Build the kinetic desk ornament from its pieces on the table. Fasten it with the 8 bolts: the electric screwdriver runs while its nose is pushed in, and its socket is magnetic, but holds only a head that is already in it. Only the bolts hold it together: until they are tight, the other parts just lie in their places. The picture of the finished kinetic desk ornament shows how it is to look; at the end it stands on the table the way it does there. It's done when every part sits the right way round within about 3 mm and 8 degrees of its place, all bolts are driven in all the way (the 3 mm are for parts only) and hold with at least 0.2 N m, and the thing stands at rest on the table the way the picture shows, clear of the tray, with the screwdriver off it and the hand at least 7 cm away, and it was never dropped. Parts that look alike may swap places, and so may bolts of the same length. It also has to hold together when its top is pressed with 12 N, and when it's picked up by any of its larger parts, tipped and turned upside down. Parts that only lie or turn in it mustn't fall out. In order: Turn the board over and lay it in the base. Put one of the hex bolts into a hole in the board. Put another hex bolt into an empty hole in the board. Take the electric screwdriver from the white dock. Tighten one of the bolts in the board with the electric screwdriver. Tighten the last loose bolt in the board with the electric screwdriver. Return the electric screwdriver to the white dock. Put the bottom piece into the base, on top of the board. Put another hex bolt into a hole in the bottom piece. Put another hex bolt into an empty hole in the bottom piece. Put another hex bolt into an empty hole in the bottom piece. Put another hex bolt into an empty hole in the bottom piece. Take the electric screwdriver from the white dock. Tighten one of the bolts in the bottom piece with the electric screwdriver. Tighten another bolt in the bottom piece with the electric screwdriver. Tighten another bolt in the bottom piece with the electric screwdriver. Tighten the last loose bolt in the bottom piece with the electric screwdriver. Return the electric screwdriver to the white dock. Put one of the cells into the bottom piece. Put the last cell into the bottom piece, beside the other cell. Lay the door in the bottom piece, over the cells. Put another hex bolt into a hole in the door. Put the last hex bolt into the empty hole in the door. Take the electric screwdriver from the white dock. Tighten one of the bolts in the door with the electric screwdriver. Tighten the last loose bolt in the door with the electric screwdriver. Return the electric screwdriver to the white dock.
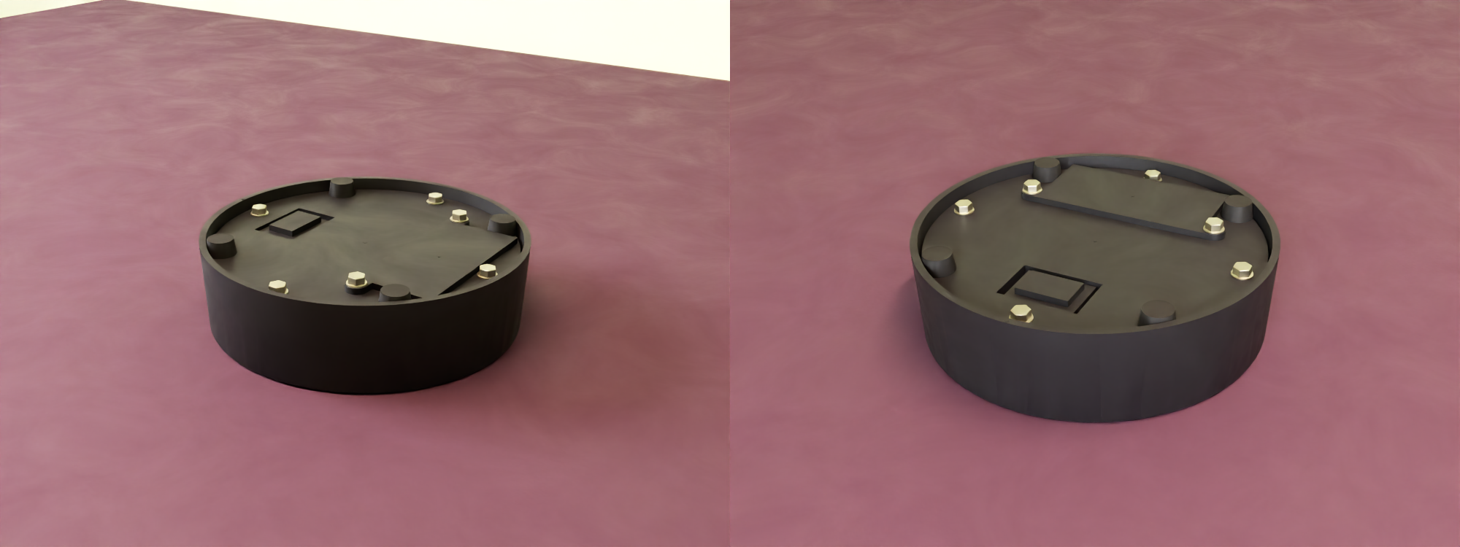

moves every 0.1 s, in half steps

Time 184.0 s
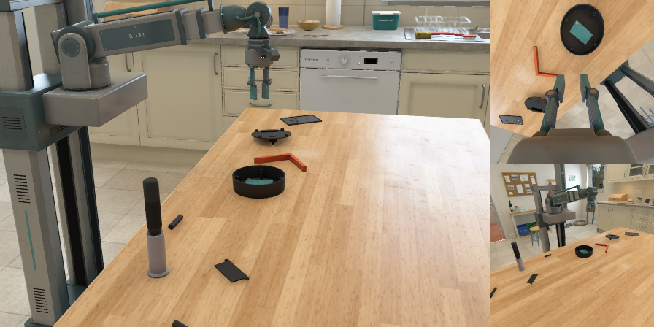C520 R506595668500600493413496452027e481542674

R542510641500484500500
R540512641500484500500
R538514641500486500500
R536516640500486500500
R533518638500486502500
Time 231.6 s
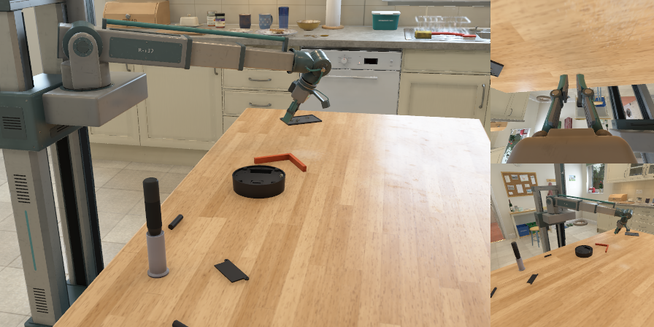C520 R533636748455587521461503408014e533583726

R525500656514504532500
R524502654514504532500
R524502654514504530500
R522502655512504530500
R522504653512504530500
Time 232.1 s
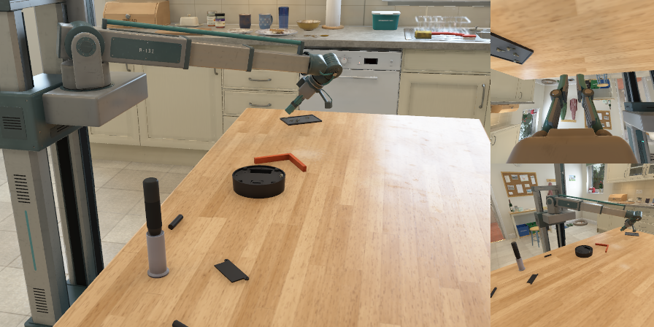C520 R538637777440574529459502409014e548590749

R521508649512504530500
R522518644511504528500
R519528639511504526500
R519544627511504524500
R518560611508502523500
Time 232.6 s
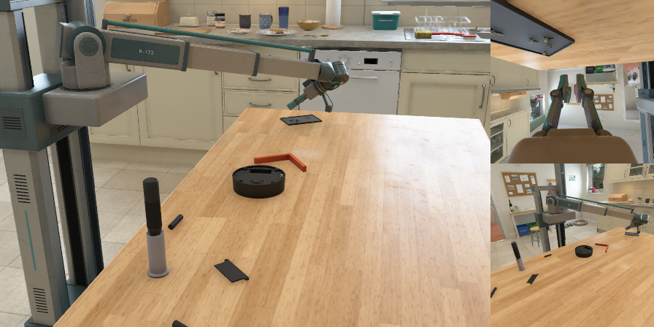C520 R541641803428560535456500410014e559601771

R515568581507502517500
R507570552
R503558528503502506500
R500542512
R501526504
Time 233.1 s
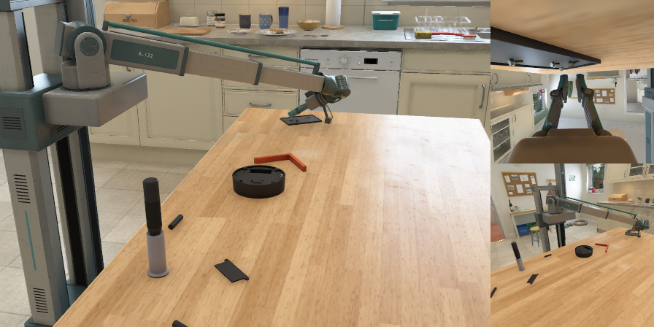C520 R543652812425554537456500410014e564615779

hold
hold
hold
hold
hold
R500500500
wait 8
R500502500
R500508500500498500500
R500514500
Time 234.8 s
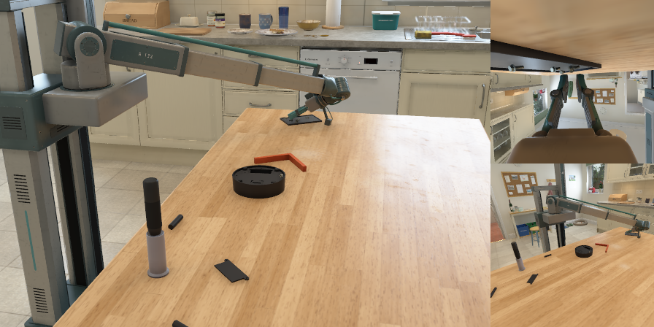C520 R543654812425555537456500410014e564617779

R500516500
R500516500500498500500
hold
hold
hold
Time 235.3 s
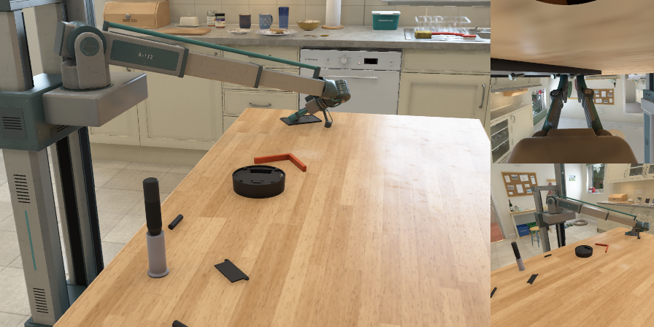C520 R543656812424555536457500410014e564619780

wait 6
R500500500500500500485
hold
hold
hold
hold
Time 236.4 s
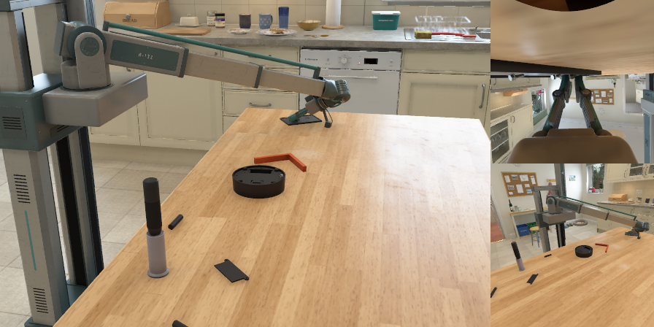C520 R543656812424555536457500410008e564619780

hold
hold
R500494500
R500488500
R500476500
R498472500
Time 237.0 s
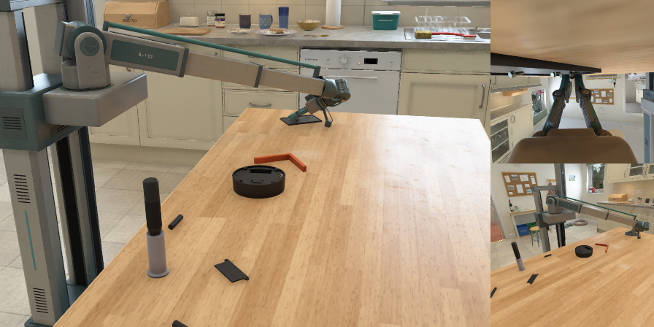C520 R543655812424555536457500410008e564618780

R500476500
hold
R500494500
hold
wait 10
R500498500
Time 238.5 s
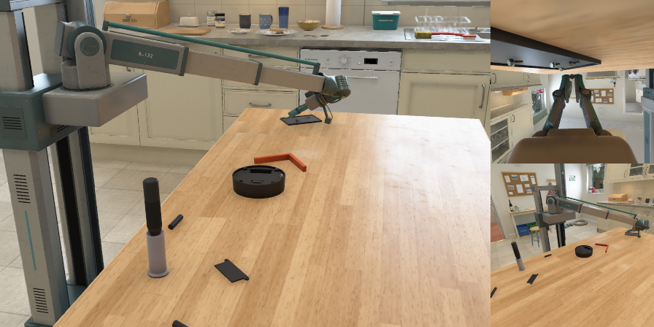C520 R543652812424555536457500410008e564615780

R499480496498502500500
R496456487494504501500
R489434459484510501500
R478422427470516503500
R468428392458524504500
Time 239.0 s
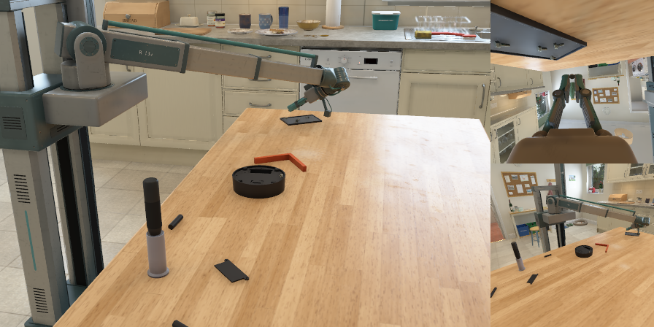C520 R541643806426557535452491413008e562607776

R460440369450530505500
R455460356444534506500
R453472352442536507500
R450484351442538505500
R450492349442540505500
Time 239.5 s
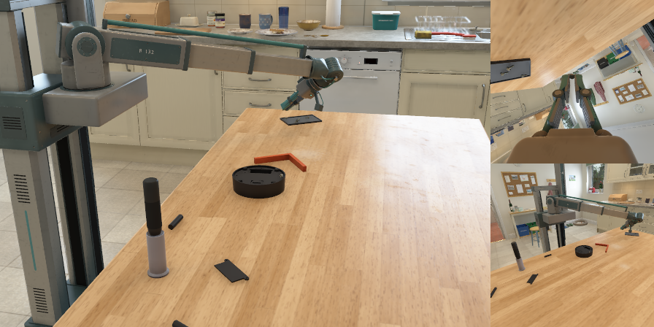C520 R533636779431566529435462434008e550594755

R450498347442542503500
R449500345442544503500
R449500345443544500500
R449500345445546500500
R449498345447546498500
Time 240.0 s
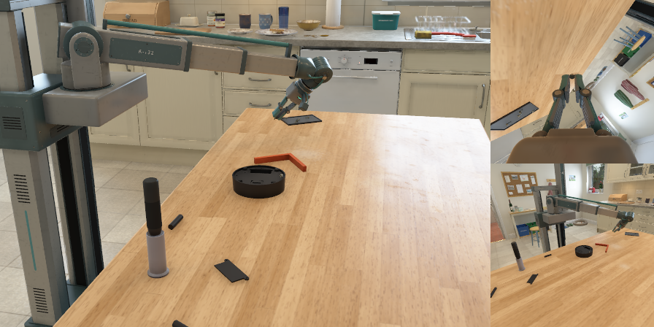C520 R523636750438575523422444473008e536589732

R448500347447548498500
R448500347449550497500
R448502347448550495500
R449502345450552495500
R451502342450552493500
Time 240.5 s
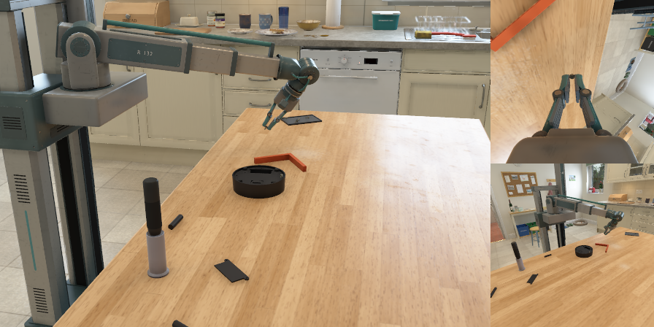C520 R514636721446583516419444519008e521585710

R451500342452554493500
R451500344454554492500
R451500344455554490500
R451502344457556489500
R453502344457556488500
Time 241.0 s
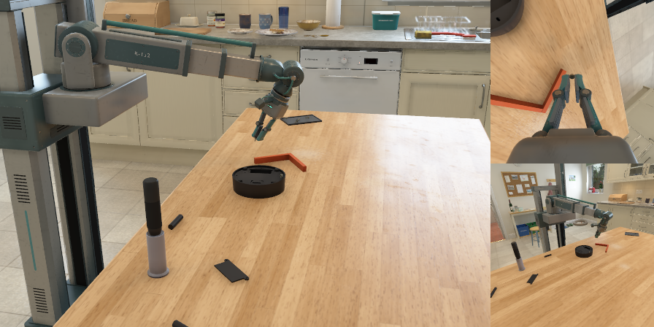C520 R505636692455589508432460561008e506582688

R453502344459558487500
R452502346459558487500
R450500349461558485500
R451504352463558484500
R454510358467554484500
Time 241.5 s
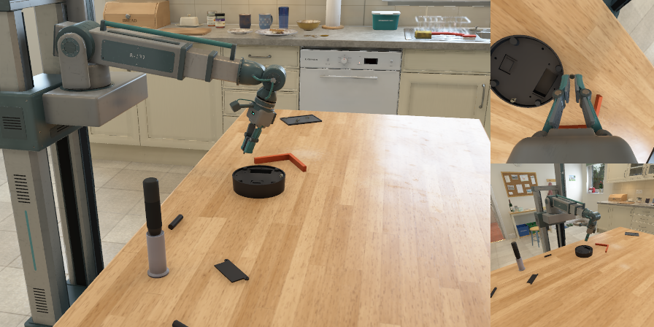C520 R496637663466594500459484590008e492579668

R462524381473546487500
R471538406480536489500
R481542440486522492500
R490540469
R496532489
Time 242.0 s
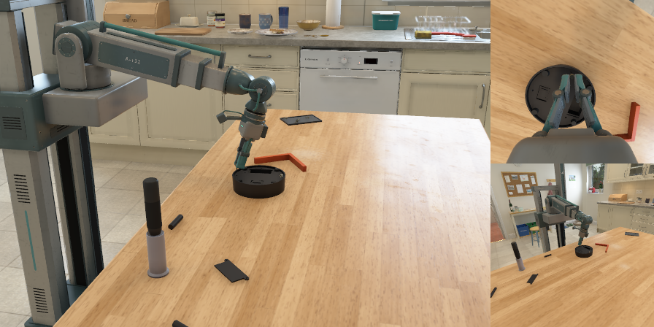C520 R491643648471596496476497597008e483583656

R499526496
R500520498
hold
hold
hold
hold
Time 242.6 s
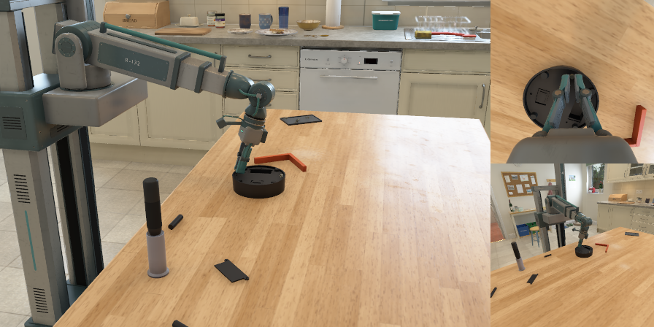C520 R491646648471596496476497597008e483586656

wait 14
R500502500
R500506500
R500508500
R500510500
hold
hold
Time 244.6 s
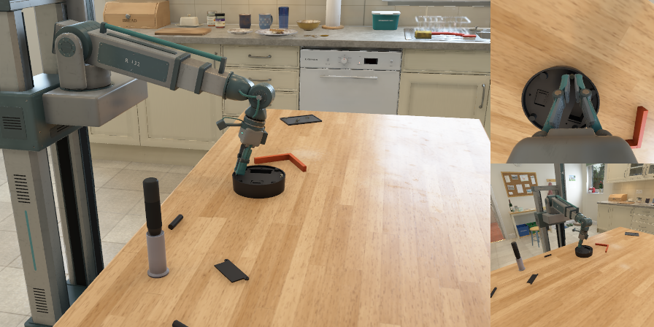C520 R491647648471596496476497597008e483587656

hold
hold
hold
hold
hold
hold
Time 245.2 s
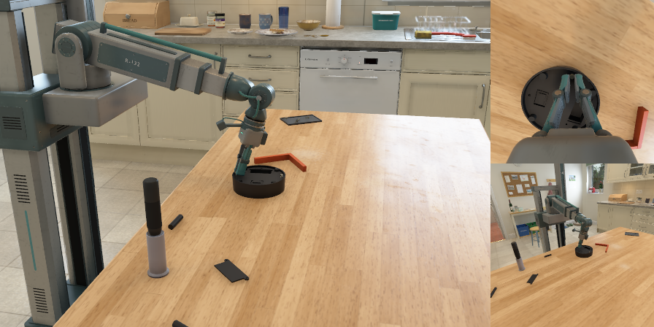C520 R491648648471596496476497597008e483587656

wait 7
R500502502500500500515
R500502502500500500506
hold
hold
hold
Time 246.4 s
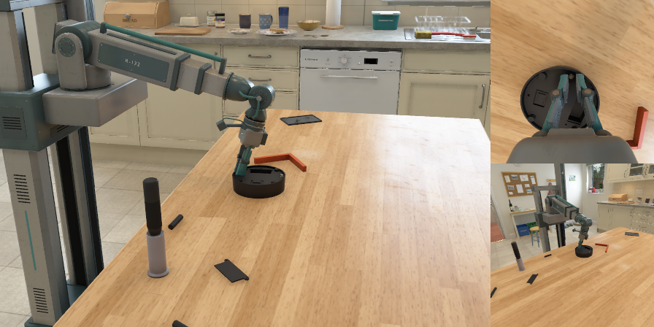C520 R491648648471596496476497597015e483587656

hold
hold
hold
hold
hold
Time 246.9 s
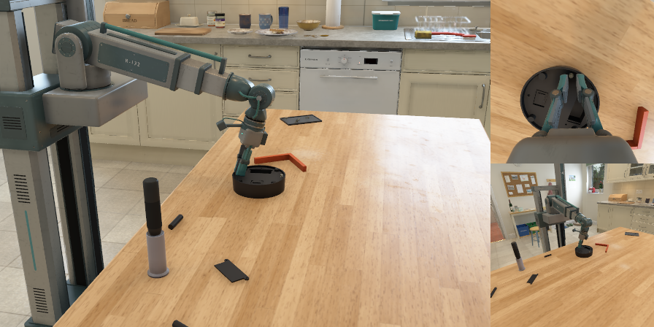C520 R491648648471596496476497597014e483587656

hold
hold
hold
hold
hold
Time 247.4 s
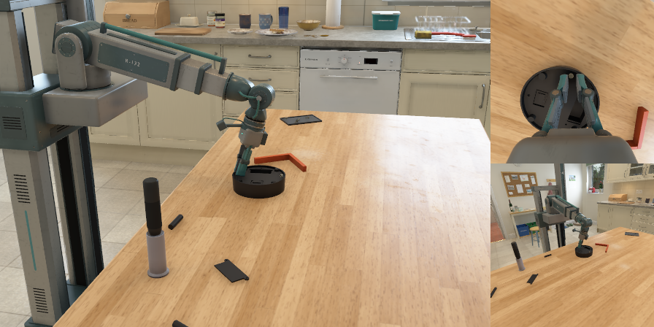C520 R491648648471596496476497597014e483587656

hold
hold
hold
hold
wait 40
R500492500
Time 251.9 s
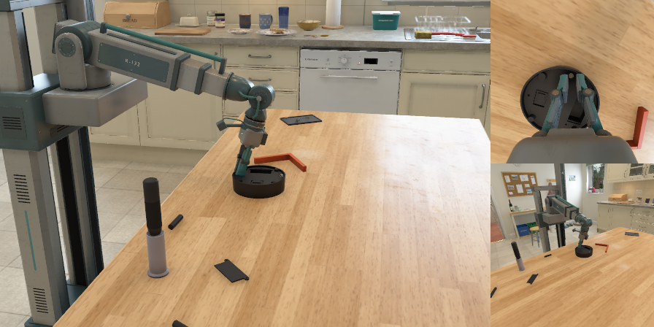C520 R491648648471596496476497597014e483587656

R500472500
R504452511502494500500
R517440548506478501500
R532442586513462502500
R546458620517446505500
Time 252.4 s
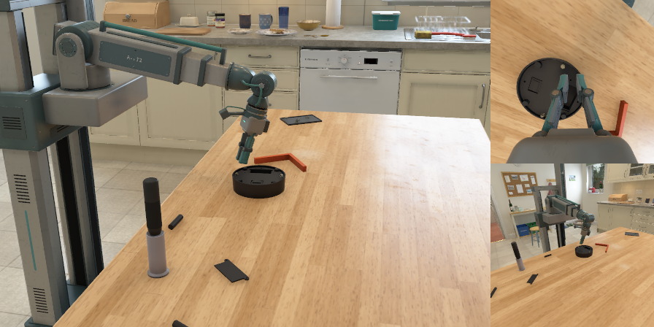C520 R493639655471596496466494594014e484581660

R555476636519438505500
R561492645521432506500
R562498649521430506500
R562500649523430506500
R560500650523430504500
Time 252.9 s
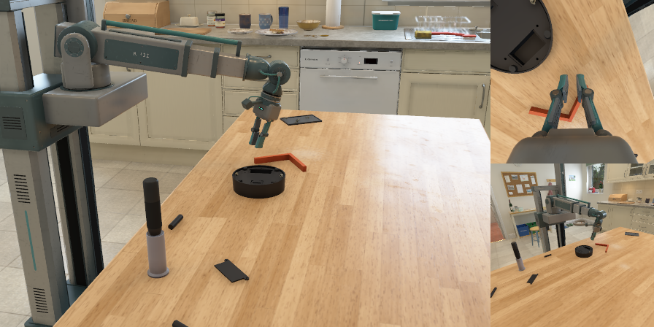C520 R505637682469595495430481568014e496579682

R558502650525432504500
R556504652525432504500
R557502654525432506500
R557500656525430506500
R559498656525430504500
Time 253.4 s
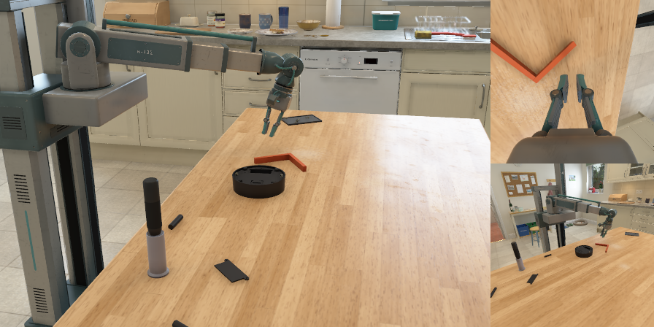C520 R515637711469595496408471527014e507580706

R559498654525430504500
R559498654525432504500
R560500652525432504500
R560502650523432504500
R560502650525430504500
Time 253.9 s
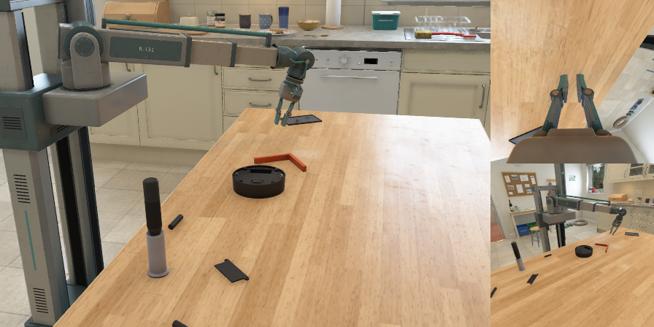C520 R526637740468595496407468480014e520580730

R558500650525430504500
R556498650525430504500
R556498650525432504500
R556496652525432504500
R557498654525432504500
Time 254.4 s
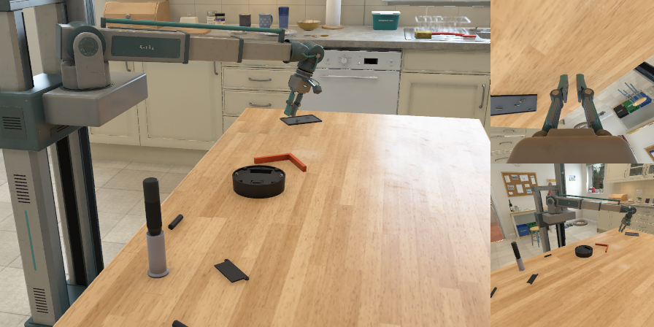C520 R537637768467594496428472437014e532580756

R555498657525432504500
R555500655525432504500
R554502651525432504500
R553506647525432504500
R552510641525434504500
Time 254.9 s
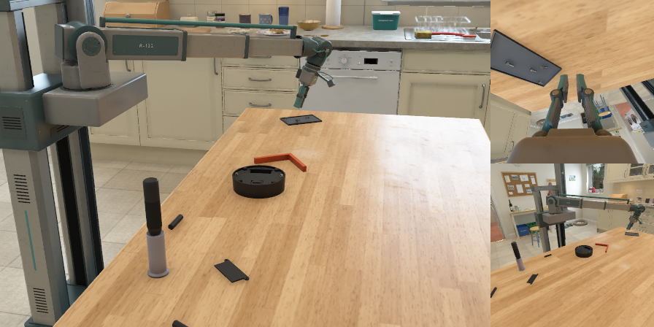C520 R547637796466594496464483408014e544581782

R551516635525438504500
R550526627523442502500
R546544620521446502500
R541560602518454501500
R530570576513466502500
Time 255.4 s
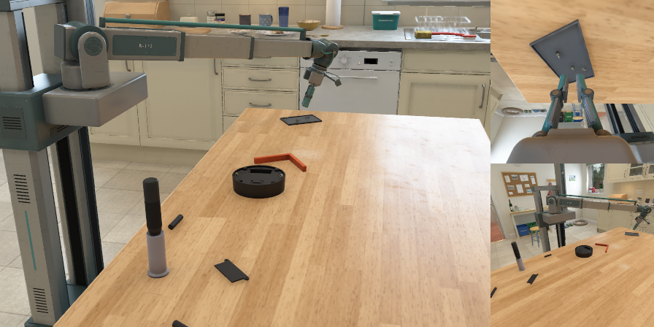C520 R556644819466594497499497400014e555586804

R519570547508478501500
R509556525
R504538511
R499522504
hold
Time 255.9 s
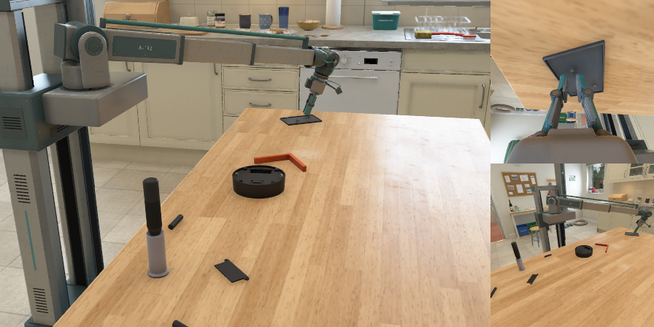C520 R558653823466594497506499400014e558595810

hold
hold
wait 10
R502504500
R502512500500502500500
R502518500
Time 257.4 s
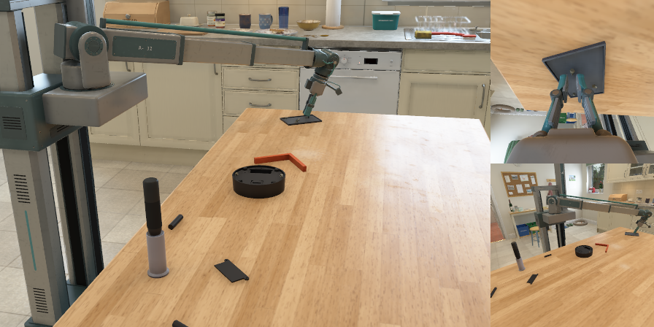C520 R558654823466594497506499400014e557596810

R500520500
R500516500
hold
hold
hold
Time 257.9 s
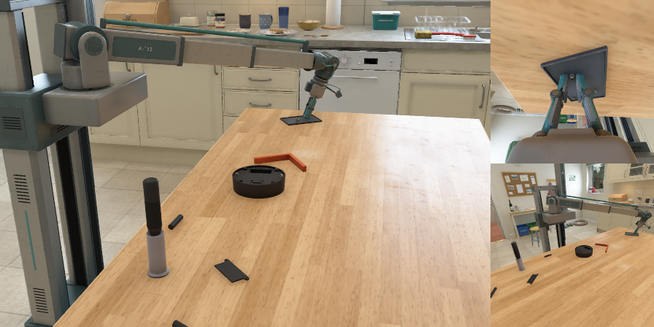C520 R558656823466594497505499400014e557599810

R500500500500500500485
hold
hold
hold
hold
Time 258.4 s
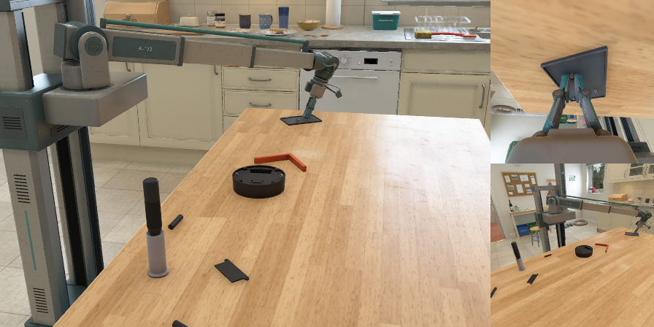C520 R558656823466594497505499400008e557599810

hold
R500500500500508500500
R500500500500520500500
R500500500500534500500
R502500500500542500500
R502500500500548500500
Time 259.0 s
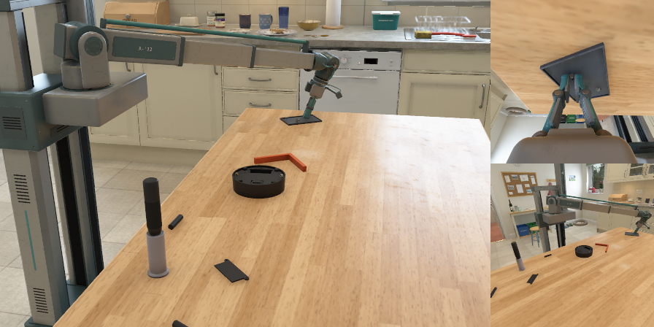C520 R558656823466594502492499400008e557599808

R502500502502548500500
R500500502502550500500
R500500502502548500500
R500500502500550500500
R500500502500550500500
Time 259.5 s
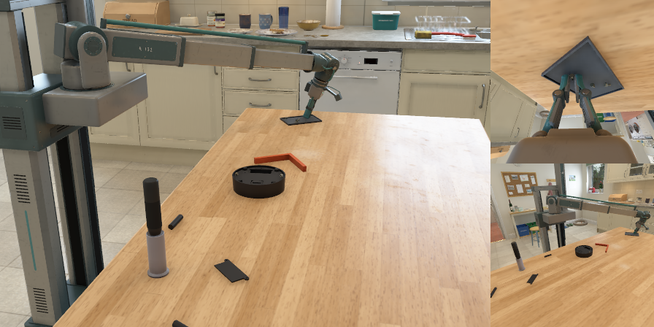C520 R558656823469594513461500408008e556599802

R500502502500550500500
R500502502500548500500
R502502500500548500500
R502502500500546500500
R502502500500538500514
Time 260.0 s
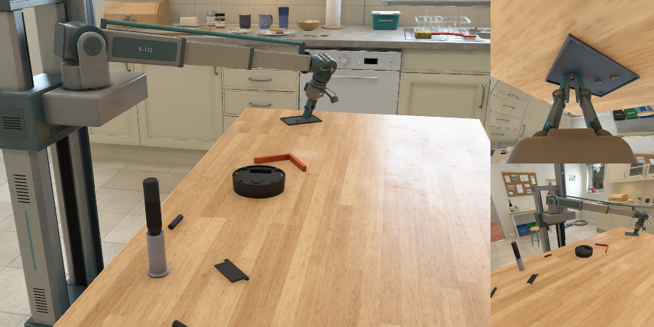C520 R558656824474594522434499425008e553599798

R502500500500524500506
hold
hold
R500498500505502505500
R502498498517500513500
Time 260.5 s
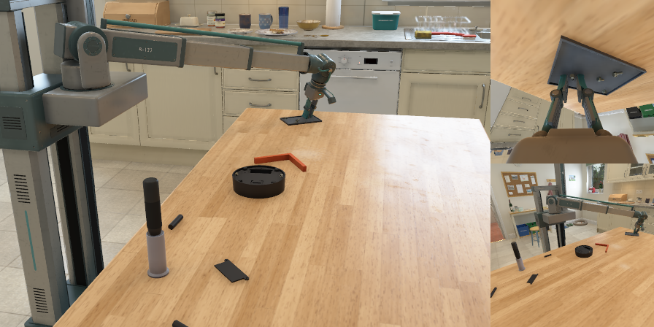C520 R559656824476594525427499432014e552599796

R503498495527500524500
R505498495534500530500
R505498495537500534500
R505500495539500536500
R505500495539500536500
